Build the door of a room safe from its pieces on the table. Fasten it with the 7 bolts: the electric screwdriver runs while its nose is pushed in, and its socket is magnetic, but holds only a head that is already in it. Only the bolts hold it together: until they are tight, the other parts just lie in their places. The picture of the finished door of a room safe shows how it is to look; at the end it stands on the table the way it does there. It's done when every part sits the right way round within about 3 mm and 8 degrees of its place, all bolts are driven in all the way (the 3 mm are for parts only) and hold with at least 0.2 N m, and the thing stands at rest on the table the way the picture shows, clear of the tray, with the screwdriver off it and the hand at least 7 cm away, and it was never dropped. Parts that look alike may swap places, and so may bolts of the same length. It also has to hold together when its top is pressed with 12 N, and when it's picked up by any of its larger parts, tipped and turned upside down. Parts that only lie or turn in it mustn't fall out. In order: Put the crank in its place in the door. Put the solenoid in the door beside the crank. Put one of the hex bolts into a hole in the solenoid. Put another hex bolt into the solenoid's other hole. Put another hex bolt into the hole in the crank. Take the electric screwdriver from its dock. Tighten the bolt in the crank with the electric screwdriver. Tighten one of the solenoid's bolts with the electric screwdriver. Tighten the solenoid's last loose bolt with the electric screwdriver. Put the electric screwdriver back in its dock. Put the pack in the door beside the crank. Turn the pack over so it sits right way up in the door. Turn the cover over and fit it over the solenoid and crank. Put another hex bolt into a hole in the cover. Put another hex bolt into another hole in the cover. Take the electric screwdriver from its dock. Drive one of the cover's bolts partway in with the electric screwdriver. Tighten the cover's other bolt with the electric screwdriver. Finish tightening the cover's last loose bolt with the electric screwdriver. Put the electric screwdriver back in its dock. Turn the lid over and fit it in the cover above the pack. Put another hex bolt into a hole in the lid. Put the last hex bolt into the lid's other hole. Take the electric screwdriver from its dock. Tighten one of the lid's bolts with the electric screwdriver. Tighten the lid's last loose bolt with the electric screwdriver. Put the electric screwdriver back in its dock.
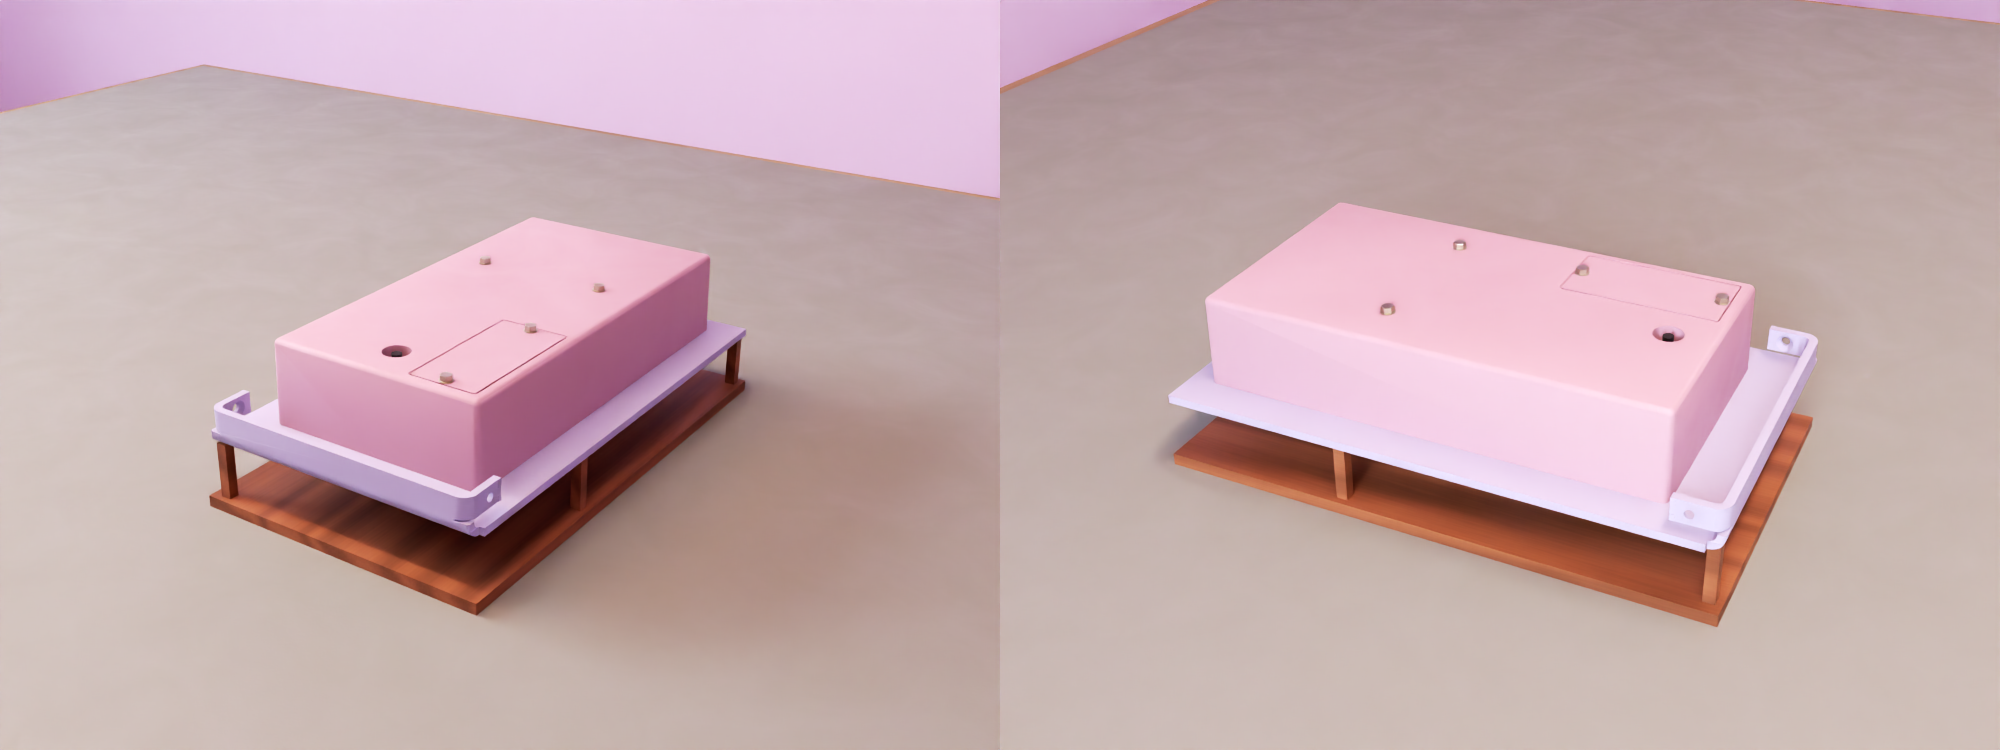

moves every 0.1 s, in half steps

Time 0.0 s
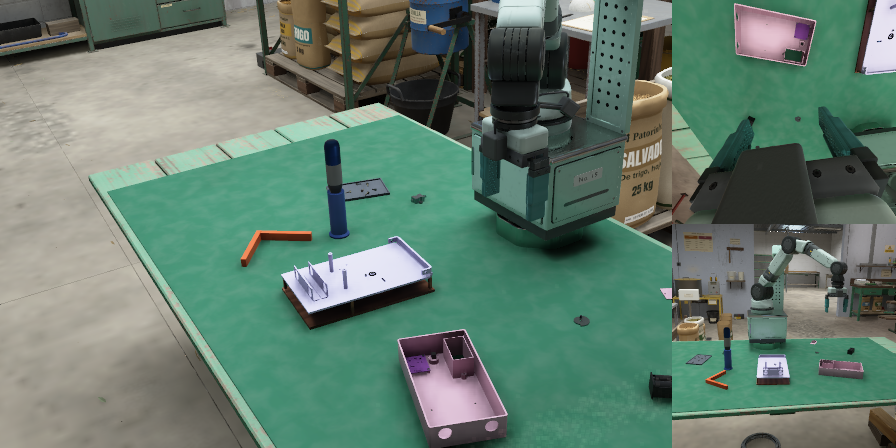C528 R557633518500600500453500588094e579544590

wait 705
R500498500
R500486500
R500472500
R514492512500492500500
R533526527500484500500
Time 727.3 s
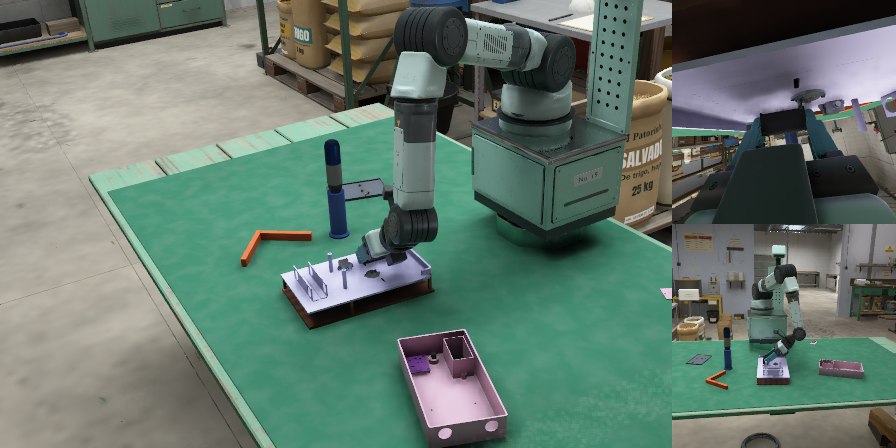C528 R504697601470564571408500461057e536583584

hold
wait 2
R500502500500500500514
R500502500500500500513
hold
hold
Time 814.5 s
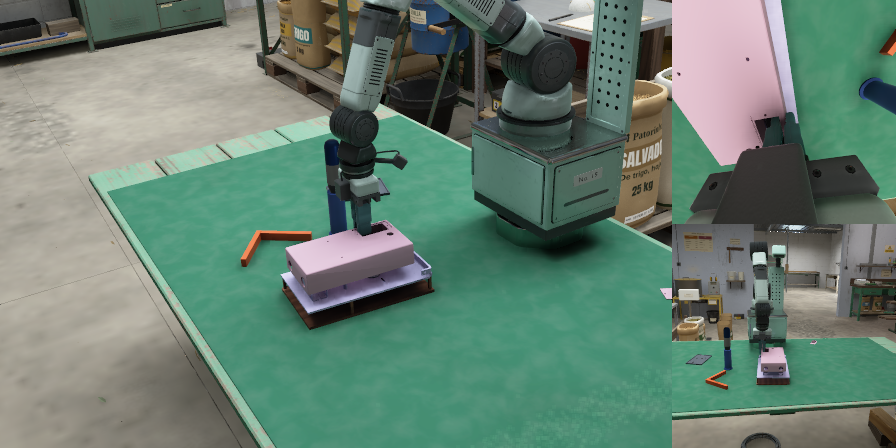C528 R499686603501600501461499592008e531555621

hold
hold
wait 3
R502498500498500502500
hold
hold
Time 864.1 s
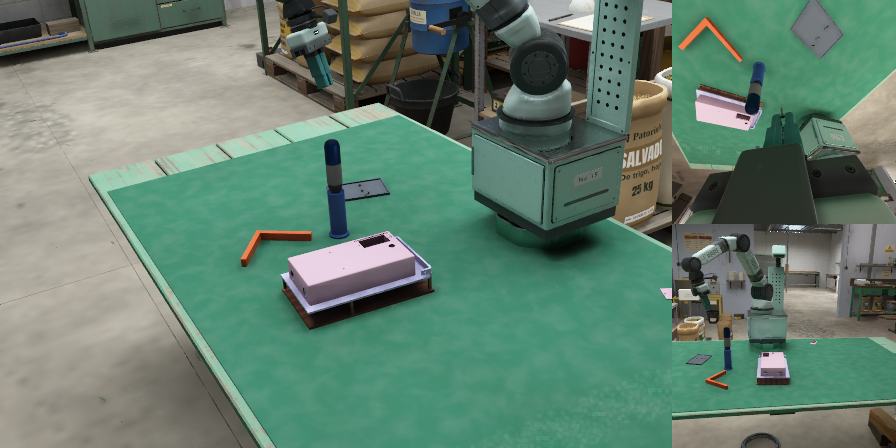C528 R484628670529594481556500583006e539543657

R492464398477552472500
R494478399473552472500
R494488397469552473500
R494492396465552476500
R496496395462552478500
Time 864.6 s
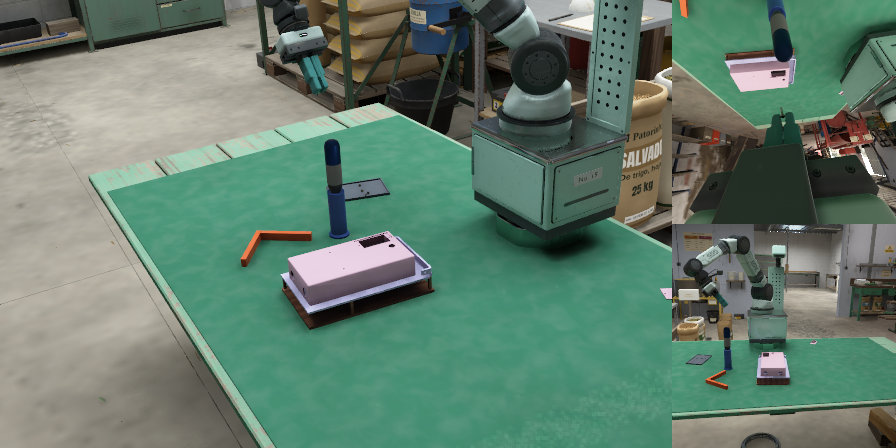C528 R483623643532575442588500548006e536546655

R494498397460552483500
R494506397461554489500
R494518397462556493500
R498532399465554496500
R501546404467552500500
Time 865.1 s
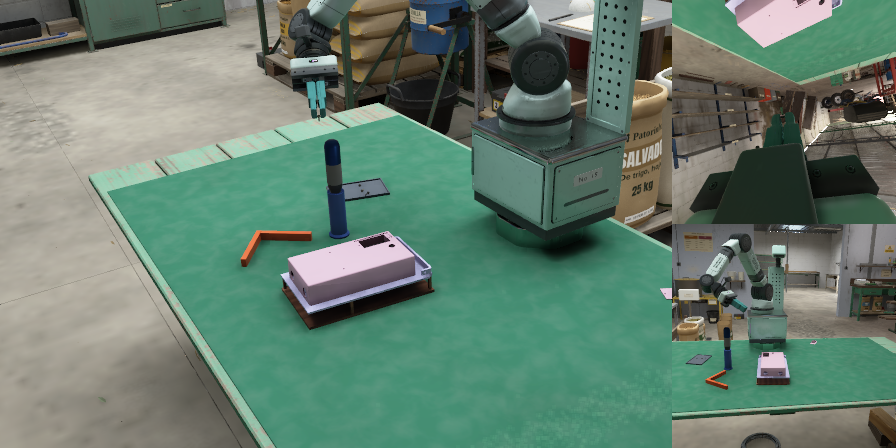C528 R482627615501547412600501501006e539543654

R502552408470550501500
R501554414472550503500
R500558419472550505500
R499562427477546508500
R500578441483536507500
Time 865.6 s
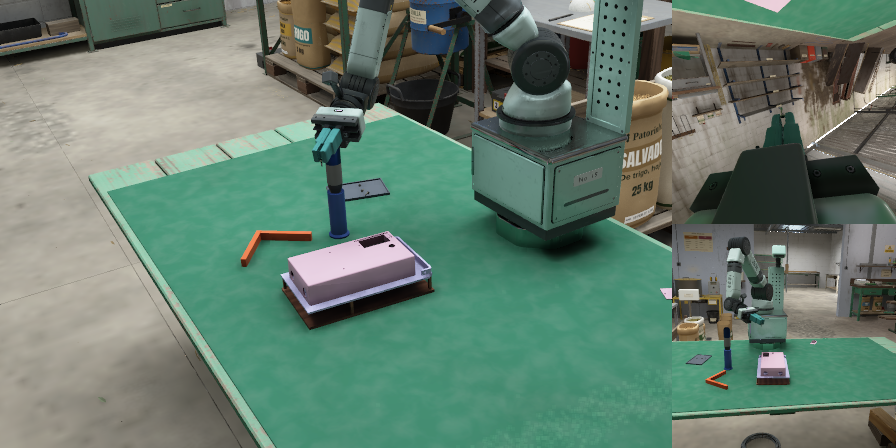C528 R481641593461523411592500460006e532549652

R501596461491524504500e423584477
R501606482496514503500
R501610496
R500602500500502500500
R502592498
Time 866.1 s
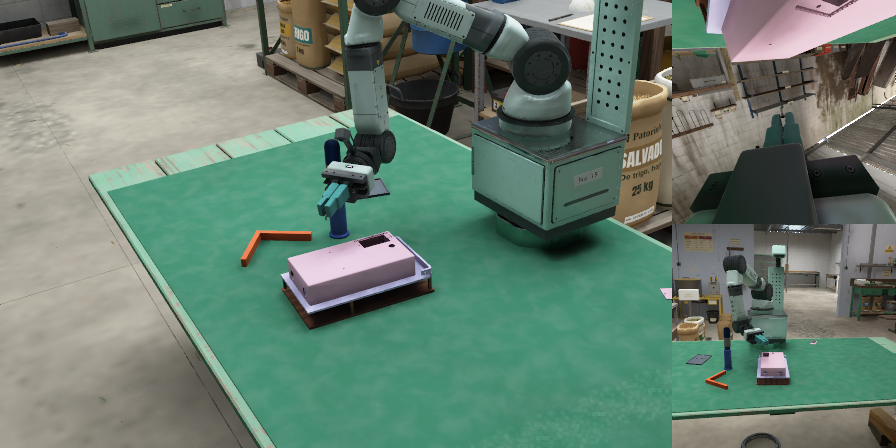C528 R481668589453519414588500452006e514573649

R502578498
R500560498
R500546500
R502534500
R502522500
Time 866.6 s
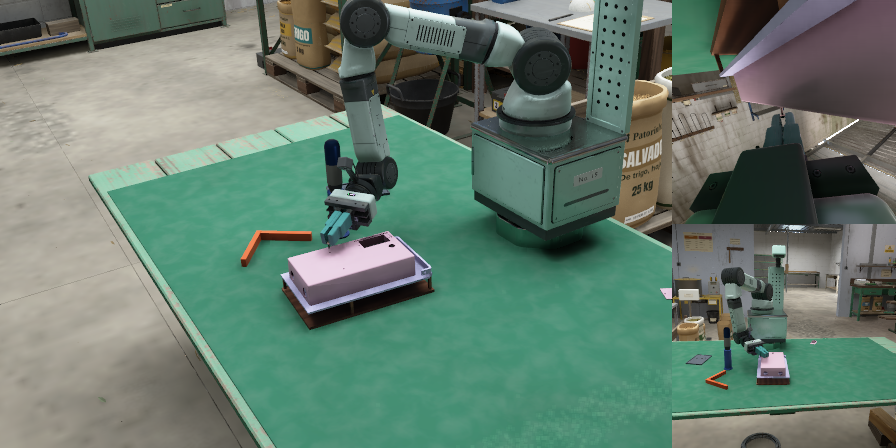C528 R482682589453520414588500452006e508589649

hold
hold
hold
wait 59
R500502502
R500504502
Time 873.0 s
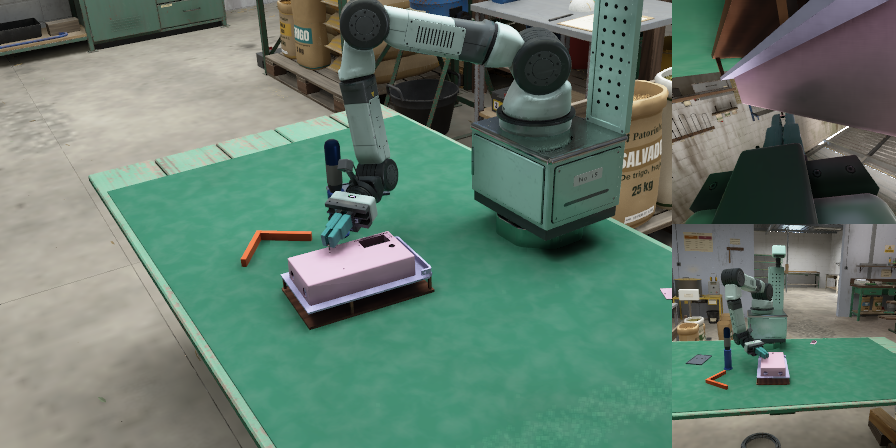C528 R482683589453520414588500452006e507590649

R500504502500500502500
R500504500502500502500
hold
hold
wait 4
Re500502512
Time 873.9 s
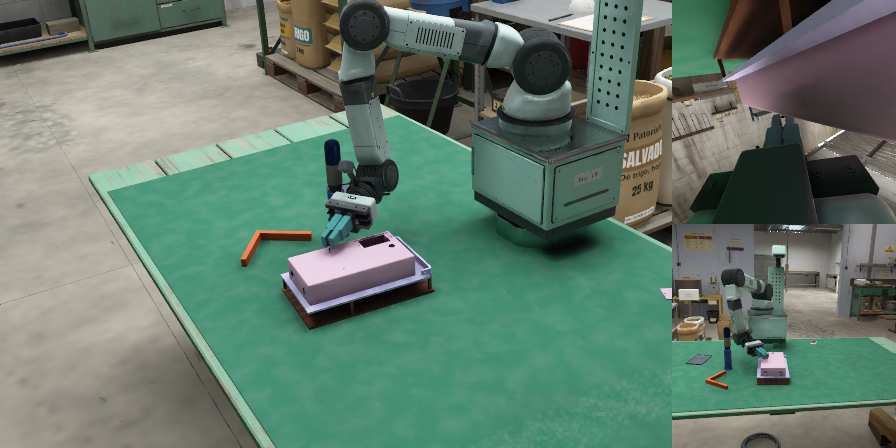C528 R482683589453520414588501452006e507590648

hold
hold
R500500500
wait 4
R500502500
R500504500
hold
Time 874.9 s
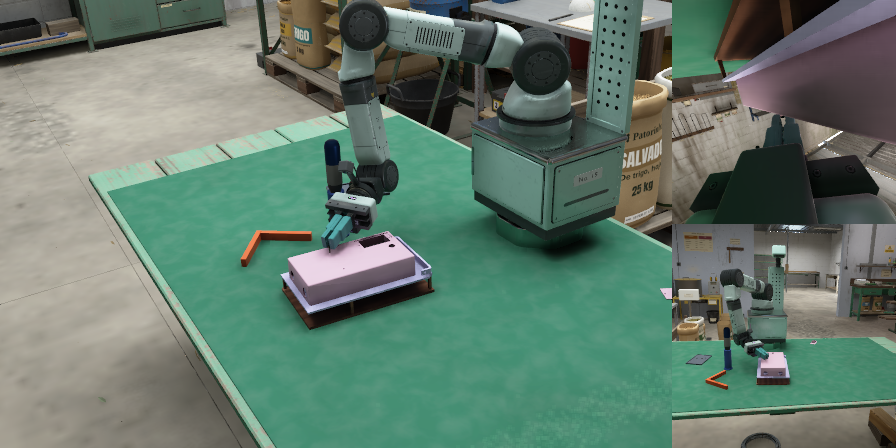C528 R482684589453520414588501452006e507591650

R500502500
R500502500
R500504500
hold
R500504500
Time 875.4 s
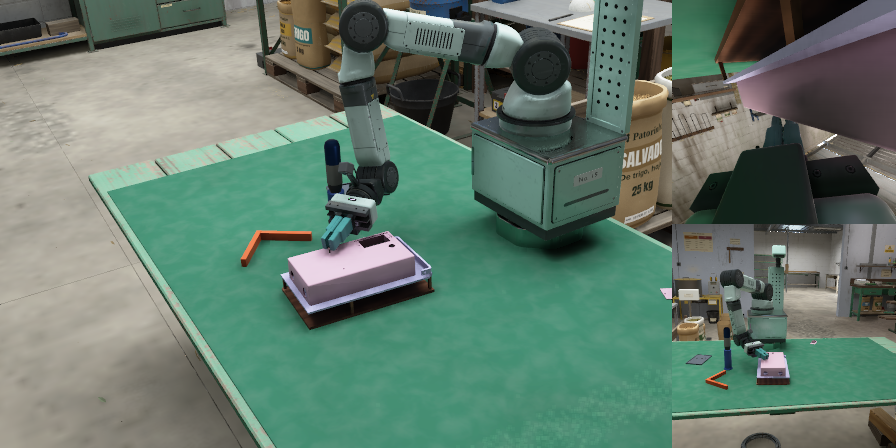C528 R482684589453520414588501452006e507591650

hold
R500502500
R500502500
R500504500
hold
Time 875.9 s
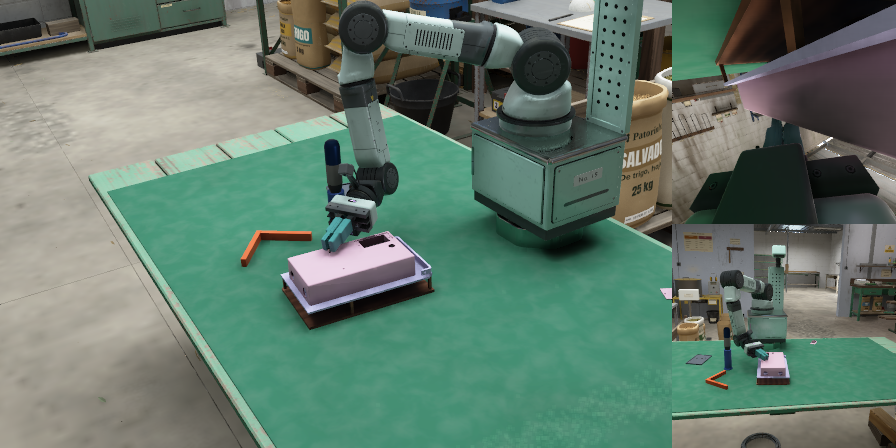C528 R482685589453520414588501452006e507592650

R500502500
R500502500
R500502500
R500502500
R500504500
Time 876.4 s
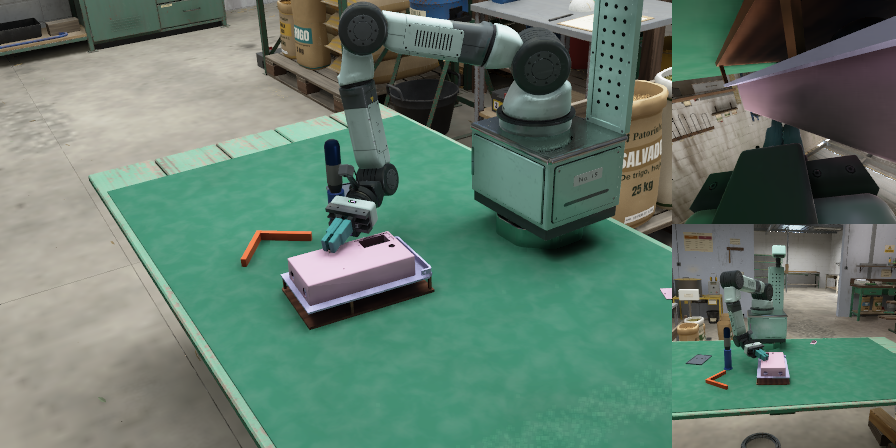C528 R482686589453520414588501452006e506593650

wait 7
R500502502
hold
hold
hold
hold
hold
Re501506542
hold
hold
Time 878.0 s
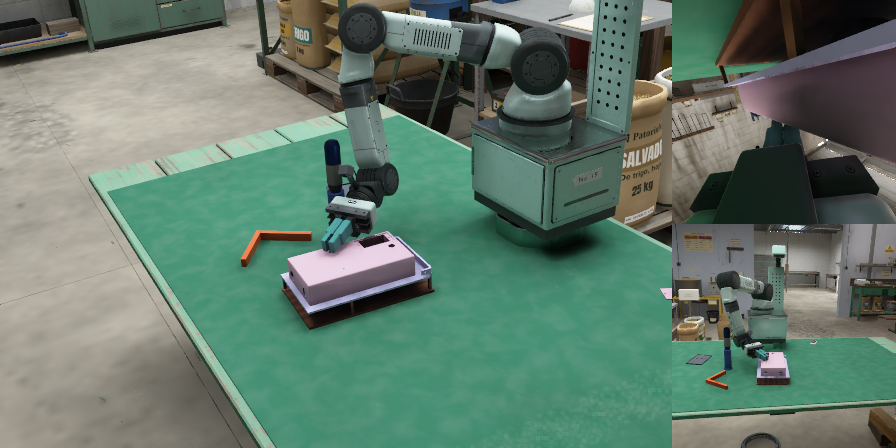C528 R482686589453520414588501452006e507594655

hold
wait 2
R500502502500500500500
R500502502498500502500
hold
R500502500504500497500
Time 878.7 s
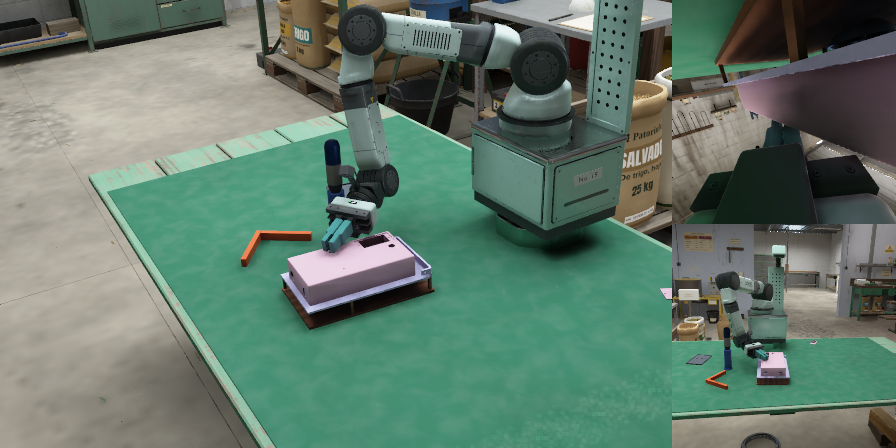C528 R482686589453518414588502452006e506595656

R500502500505500495500
R500502500502500500500
R502502502501500504500
R500504502502500500500
hold
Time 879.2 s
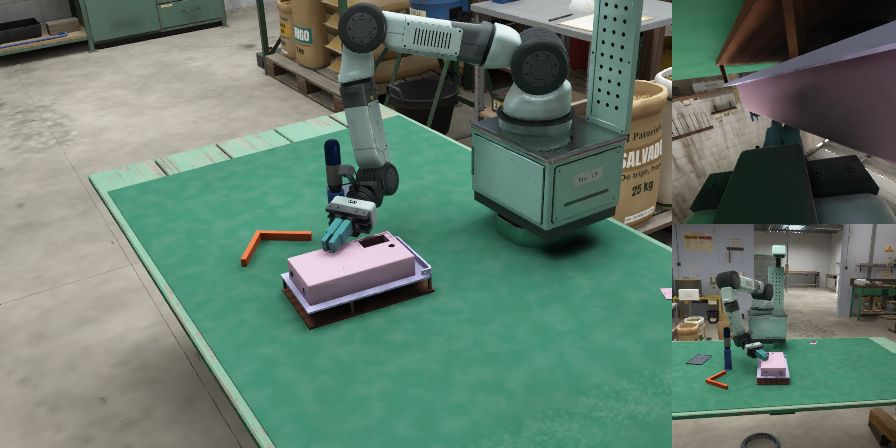C528 R482686589453520414588502452006e507594655

R500502502
R500502502500500502500
hold
R500502502500500498500
hold
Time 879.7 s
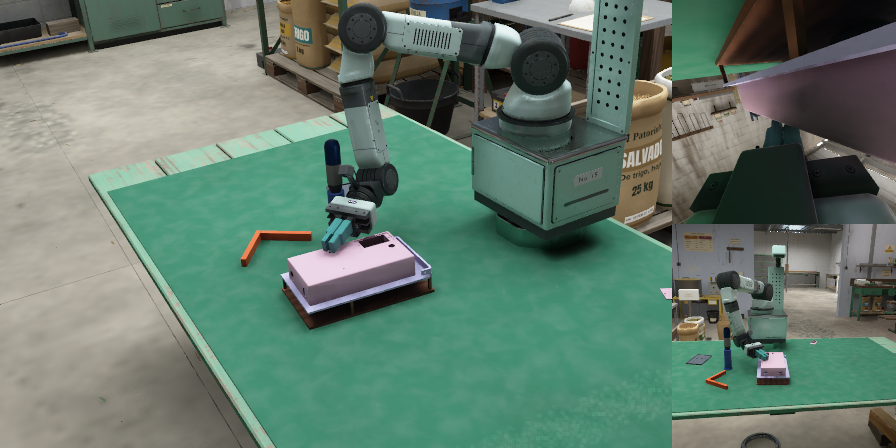C528 R482686589453520414588501452006e507594655

hold
hold
hold
Re500502510
hold
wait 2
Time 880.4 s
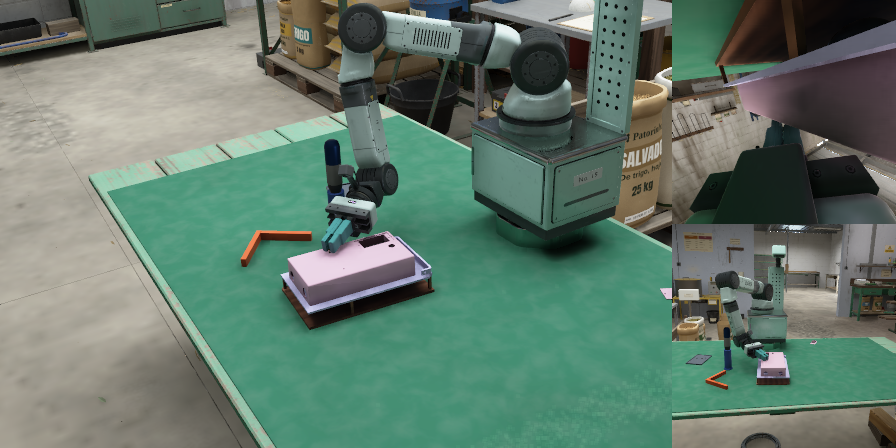C528 R482686589453520414588501452006e507594657

hold
hold
hold
R498502500504502497500
hold
R500504500500500498500
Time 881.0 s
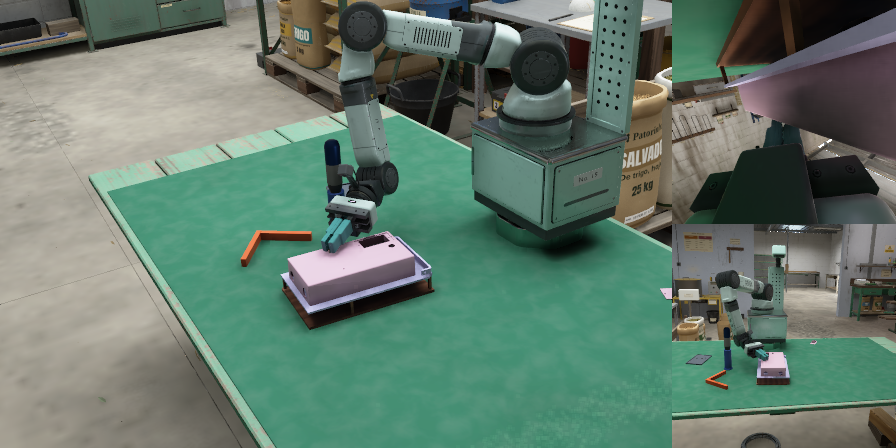C528 R481686589453521414588501452006e507593656

R500502500498498498500
R502502500498498502500
R502502502501500504500
R500502502500502502500
R500502502500502498500
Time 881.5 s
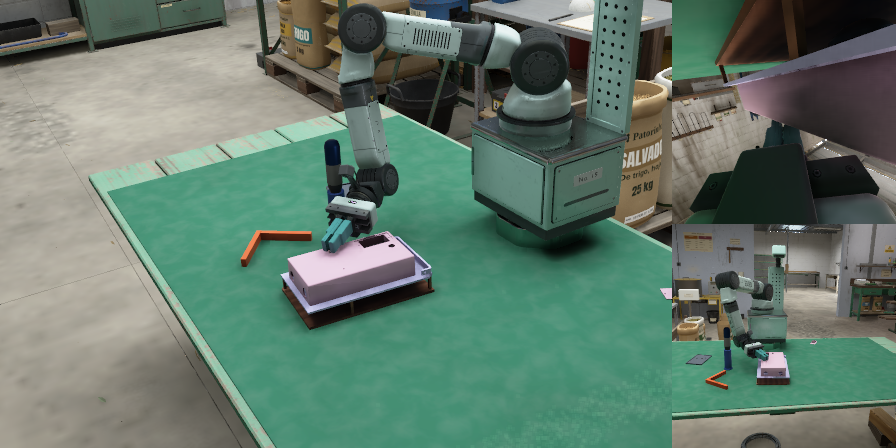C528 R482686589453519414588502452006e507594657

R498502502502500498500
R498502502504498497500
hold
R500502502500502502500
hold
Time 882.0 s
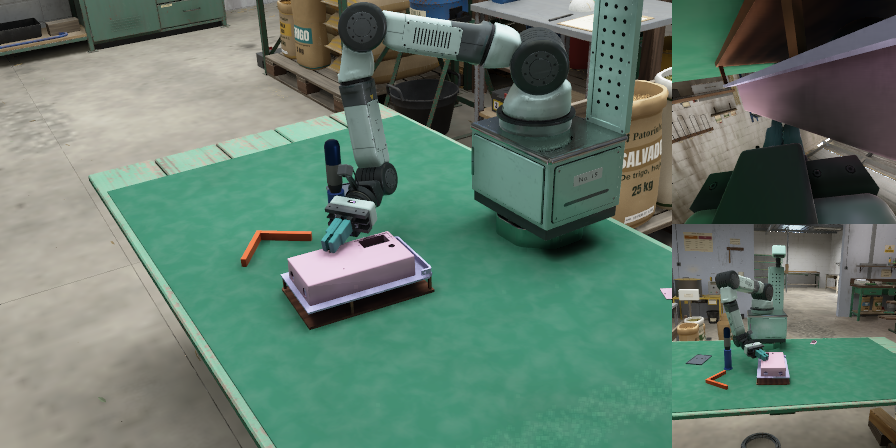C528 R482686589453520414588501452006e507594657

hold
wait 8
R500502502500500500515
R500502502500500500508
hold
hold
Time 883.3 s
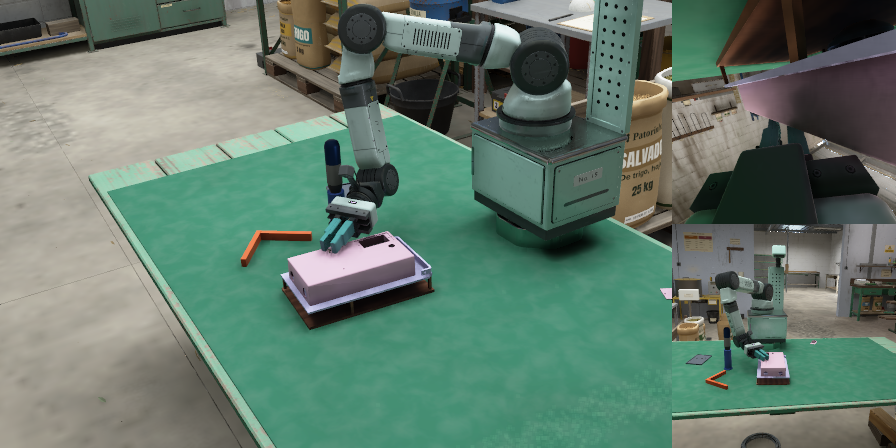C528 R482686590453519414588501452014e507595657

hold
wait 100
R500492500
R500476502
R501454504
R499432504
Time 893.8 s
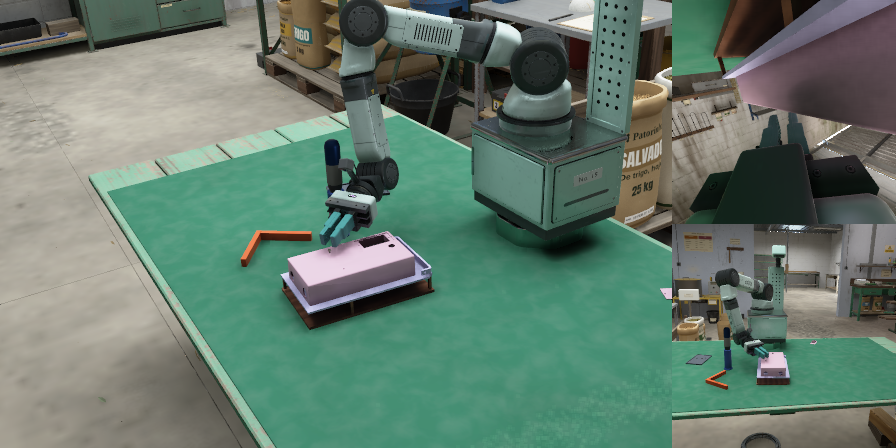C528 R482681590453520414588501452014e508589657

R501414504502500500510
R503402508
R505396517504500497500
R504402532507500495500
R503418550513500494500
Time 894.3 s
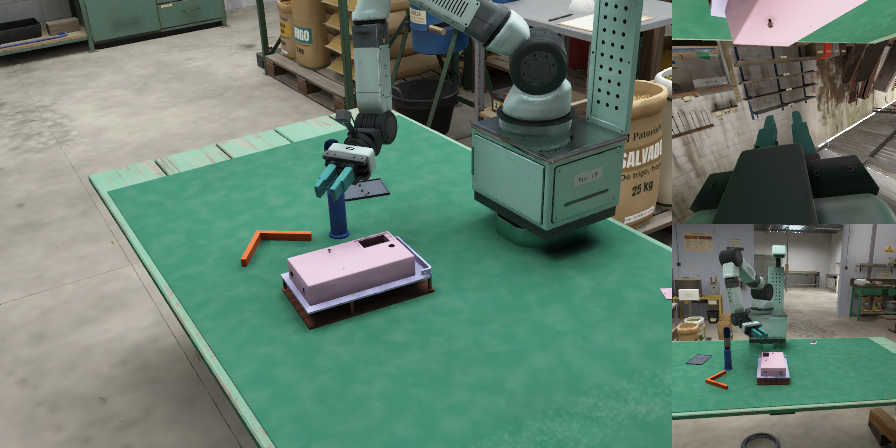C528 R483655594453524415588501452024e522562658

R503438575519502491500
R504456589524502488500
R501464597526502487500
R502468603528502485500
R506474601527502483500
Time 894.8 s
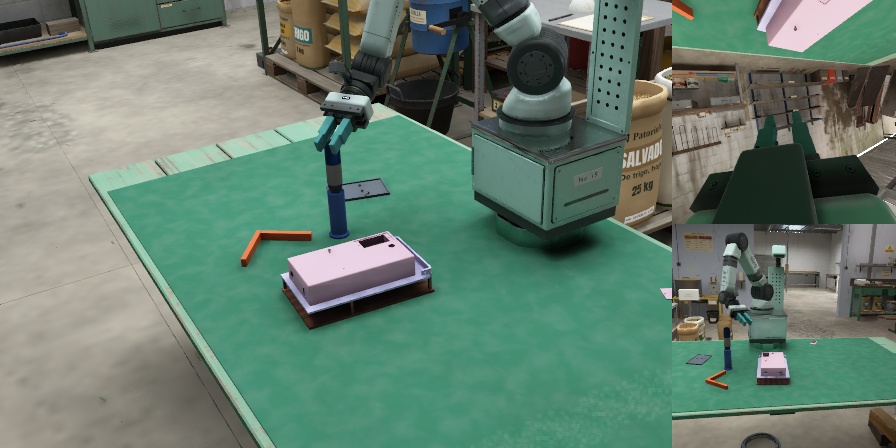C528 R484643618455547424587502450024e544541661

R507480598529502483500
R512490599533502482500
R515500593533500482500
R518504590533502480500
R519508586533502480500
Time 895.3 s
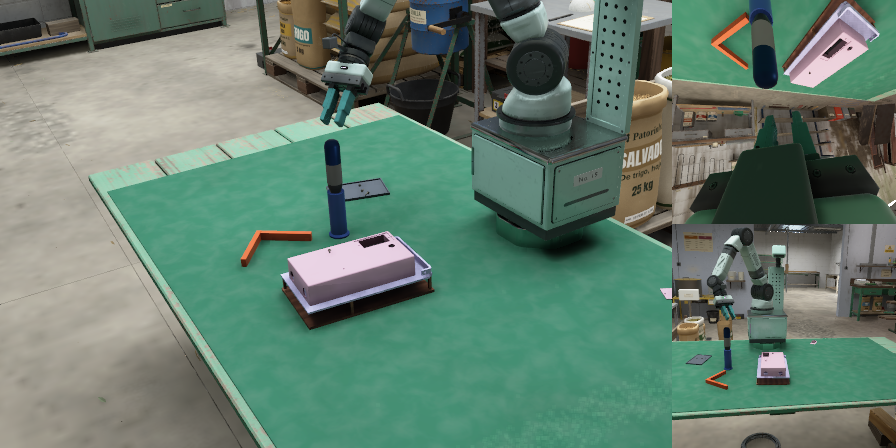C528 R487640644464573442586502449024e556534659

R517508586533502480500
R520510588533502480500
R524516589533502480500
R529524592531502478500
R533532592531502478500
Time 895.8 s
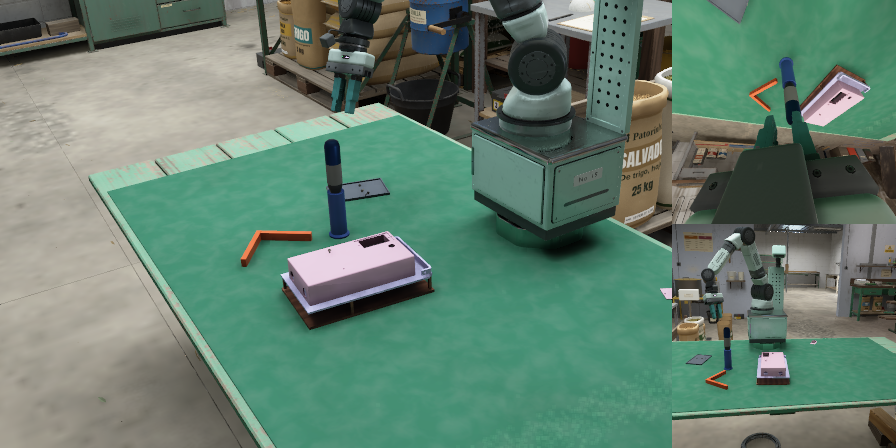C528 R493643668478592467585502447024e557533657

R537540595531502480500
R537546595531502480500
R537552591527502481500
R535562585525502481500
R528574568520502484500e445538520
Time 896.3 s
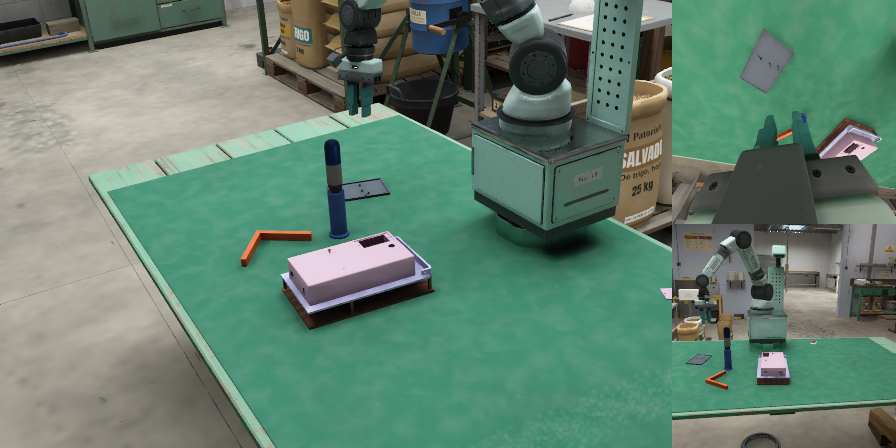C528 R503656693495600493584501446024e547538659

R518590545514502489500
R511600527509502494500
R506598509
R502594500
R500588498
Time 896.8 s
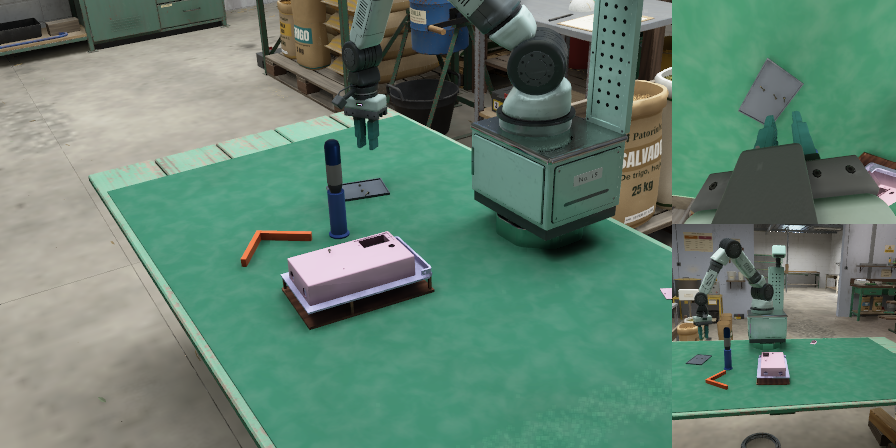C528 R506681700500600500583500445024e532552668

R500576498
R500562500
R502550500
R500536500
R500522500
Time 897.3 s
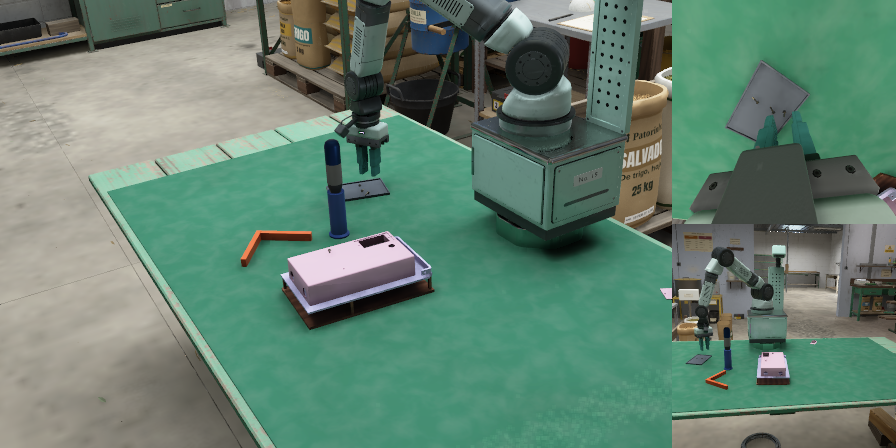C528 R506697700500600500583500444024e526563675

hold
R500502500
hold
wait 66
R500498500
R498484500
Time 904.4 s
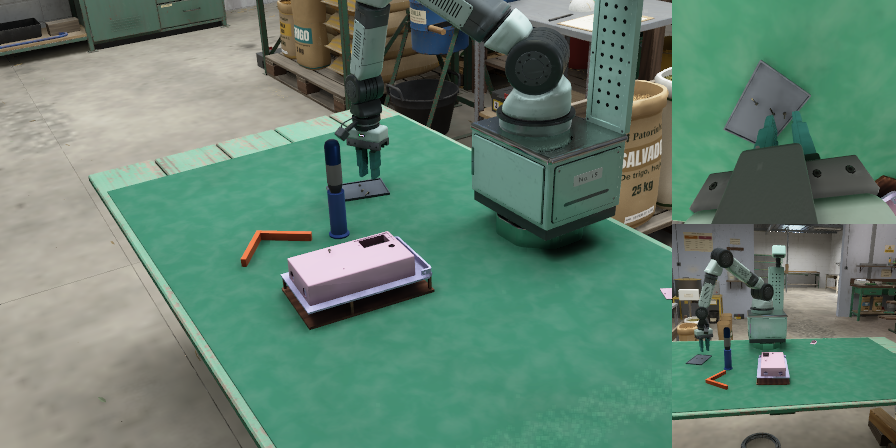C528 R506698700500600500583500445024e525564676

R498470500500498500500
R496466503500490500500
R493472505500482500500
R490486510500476500500
R486498511500472500500
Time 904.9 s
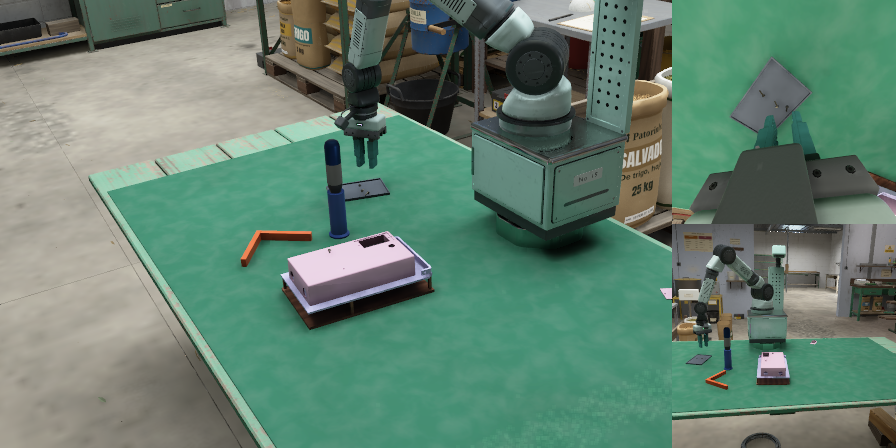C528 R504691701500600500589500455024e528559673

R486506511500474500500
R485508509500476500500
R491516506500482500500
R494528503500488500500
R496528501
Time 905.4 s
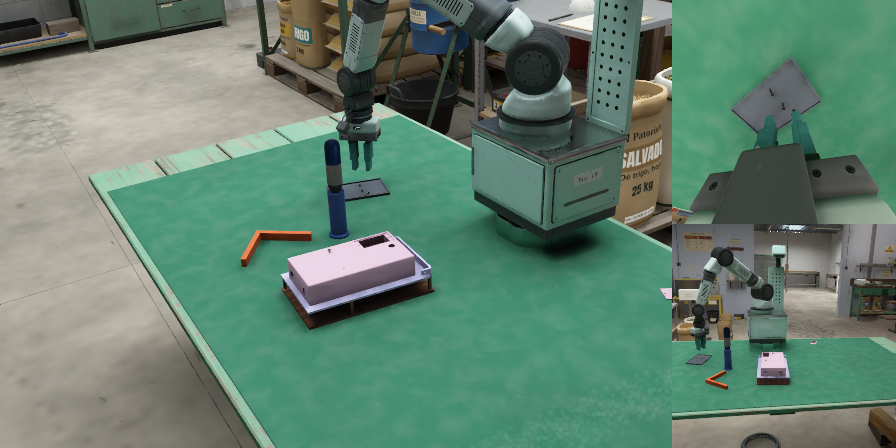C528 R501695703500600500596500473024e526563677

R500524500
R500514500
hold
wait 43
R500500500500500500487
R500510500500502500500
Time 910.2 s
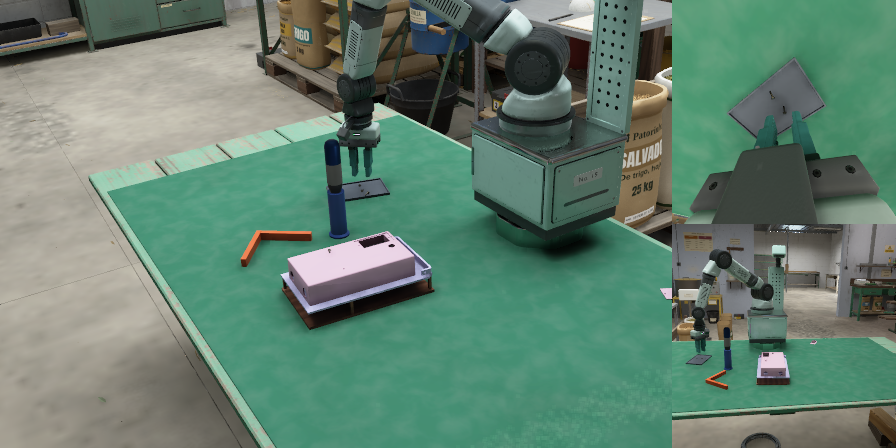C528 R501698703500600500596500473024e525566678

R500526502500506500500
R500538502500506500500
R501544504500504500500
R500538502
R500528500
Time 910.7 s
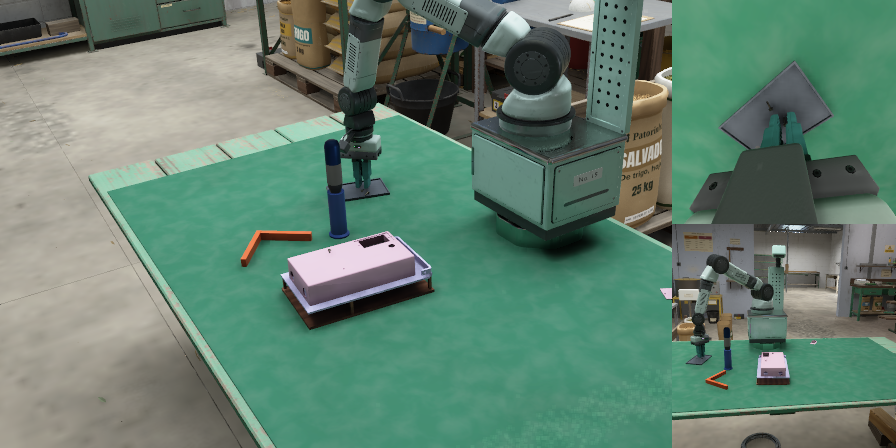C528 R501707704500600500595500470011e522573681

R498516498
hold
R500500500
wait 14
R500500500500500500489
hold
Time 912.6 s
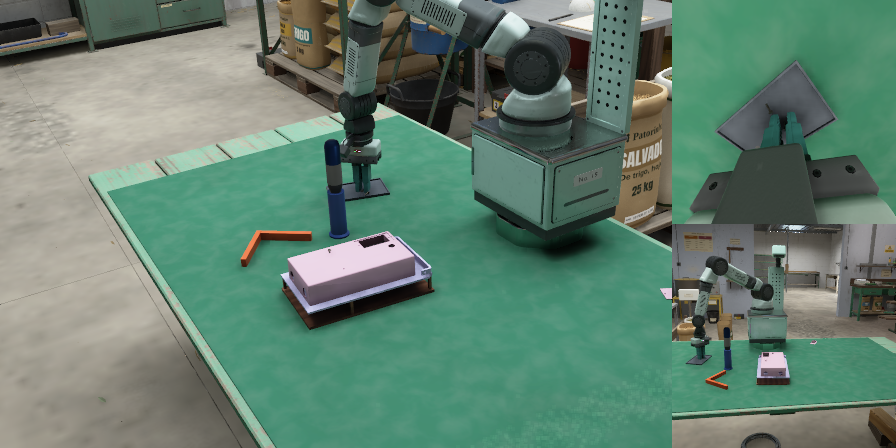C528 R501710703500600500595500470011e521575682

hold
hold
hold
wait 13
R498494498
R491482497
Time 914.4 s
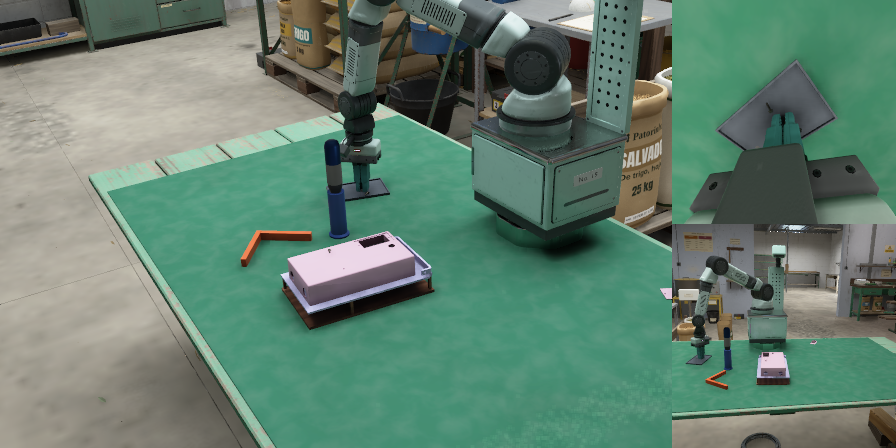C528 R501709703500600500595500470006e521574682

R481478497
R469490495
R469506495
R481516497
R494518499
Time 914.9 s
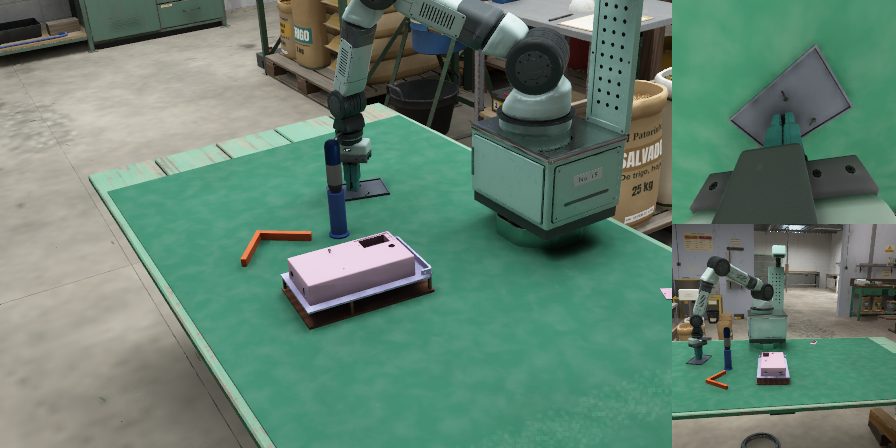C528 R495708703500600500595500470006e519575678

hold
hold
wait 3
R500500500500500500514
R500500500500500500505
hold
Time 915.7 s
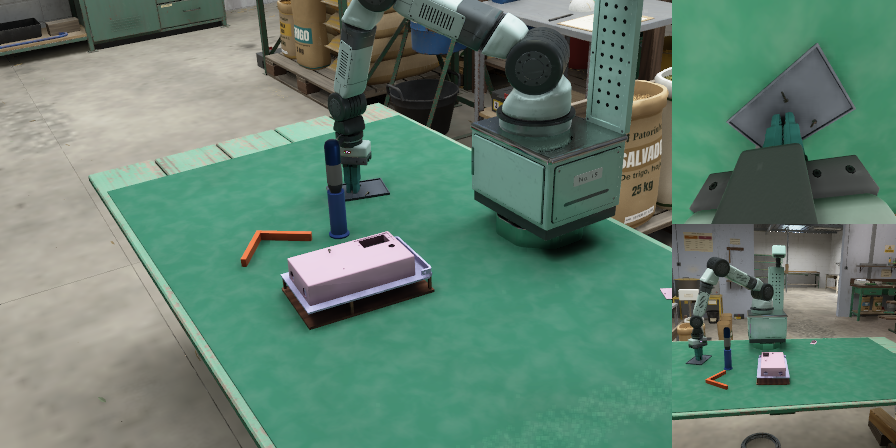C528 R495709702500600500595500470013e519576678

hold
hold
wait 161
R500498500
R500486498
R499470492502500500500
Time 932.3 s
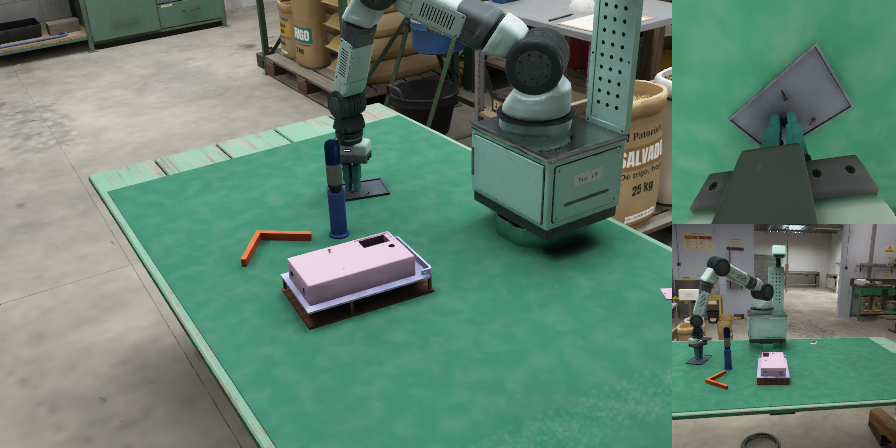C528 R495707702500600500595500470011e519575678

R493462483508500497500
R489466473511500496513
R491474475509500496500
R493480481508500499500
R496490491
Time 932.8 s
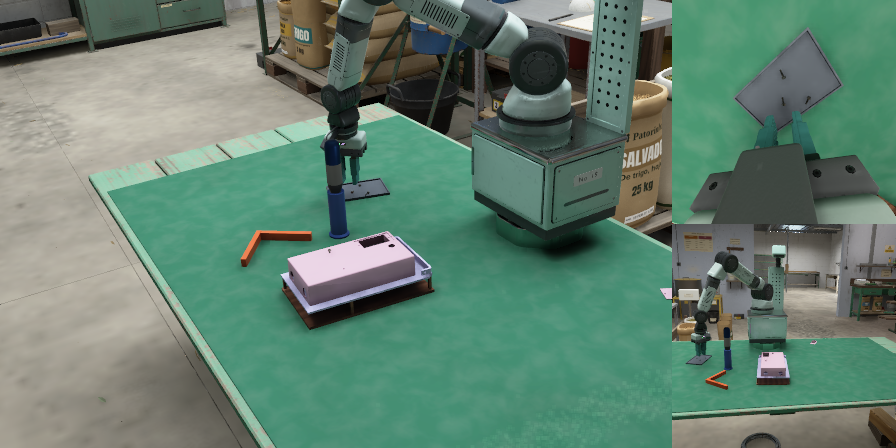C528 R493700697502600508595501470024e518570664

hold
hold
hold
hold
R500500500
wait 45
R500500500500500500487
R500508502
R501522504
R503532504500502498500
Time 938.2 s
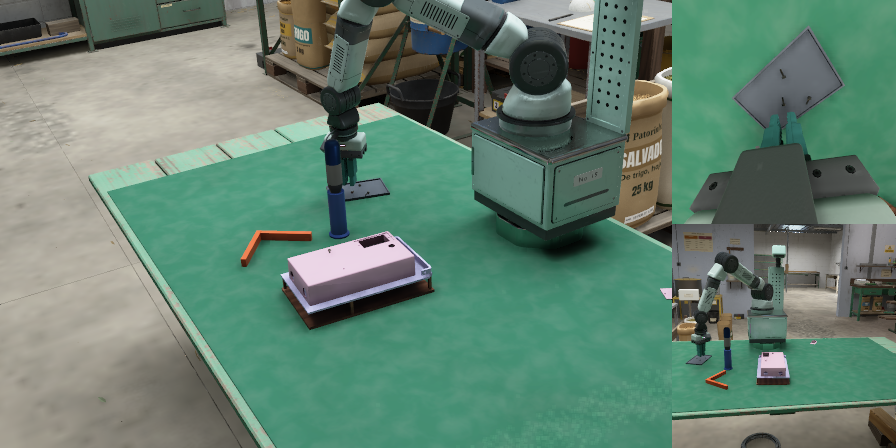C528 R493701697502600508595501470011e517571664

R502536502
R500530502
R501524504
R500514502
hold
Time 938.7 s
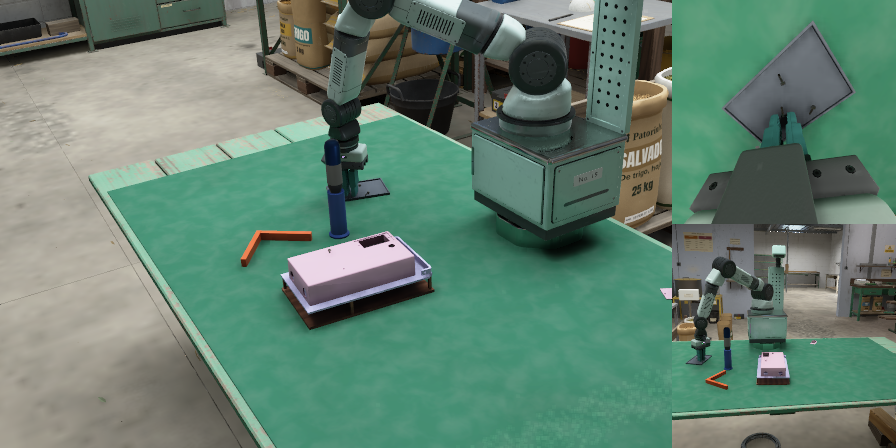C528 R493709698503600508595500469011e515577666

hold
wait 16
R500502500
R500504500
R500504500
hold
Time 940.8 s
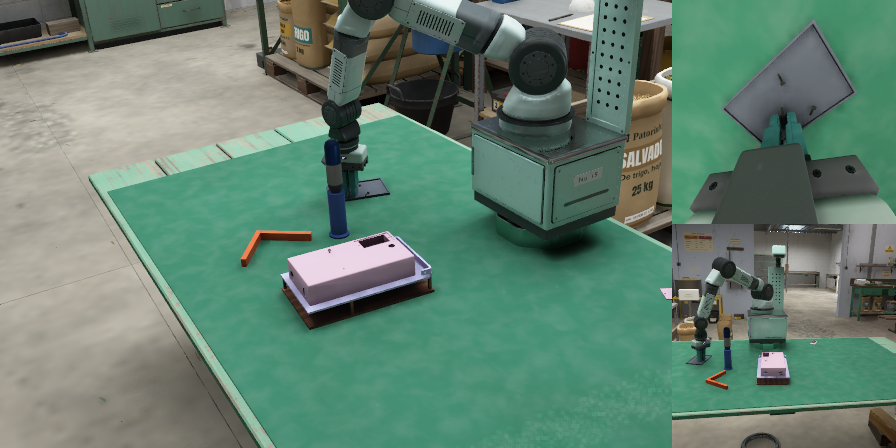C528 R493709698503600508595500469011e514577666

R500504500
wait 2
R500502500
hold
R500502500502502500489
hold
R500502500500500500500
hold
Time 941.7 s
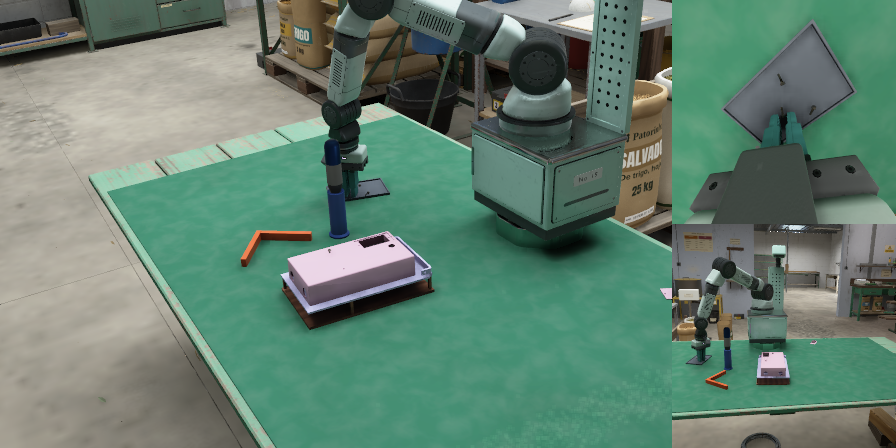C528 R493709698503600508595500468008e514577666

hold
hold
R502504500
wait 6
Re497504492
hold
hold
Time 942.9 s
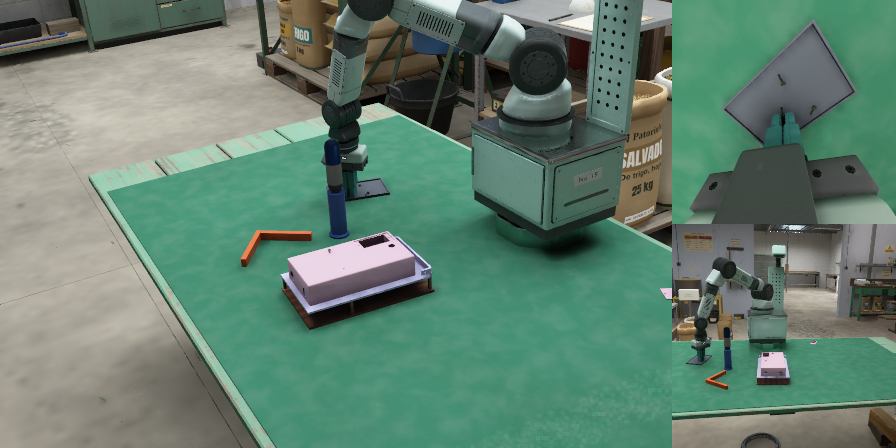C528 R493709698503600508595500468006e514577665

hold
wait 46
R500492500
R500474500
R500448498
R500426500
